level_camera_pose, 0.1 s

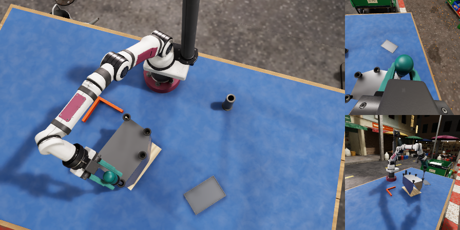R -189 960 95, 56 76 -32, -50 0 -87, 34. Camera 1307, -1 95 30, 100 1 0
R453740274556576468450500413034

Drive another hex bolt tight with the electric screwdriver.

R453740274556576468450500413024
